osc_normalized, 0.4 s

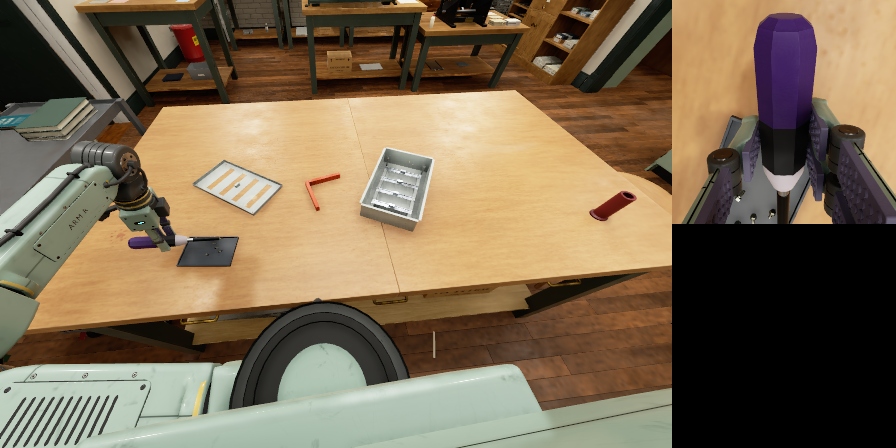R 605 399 827, -4 17 -98, 97 24 0, 30. Base. Head -8 54. Camera 229 -10 1334, 58 -8 -81, -14 -99 0

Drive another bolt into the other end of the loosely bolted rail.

[-0.021, -0.190, 0.008, -0.007, -0.002, 0.005, 1.00, 0.000, 0.000, 0.000, 0.000, 0.000]
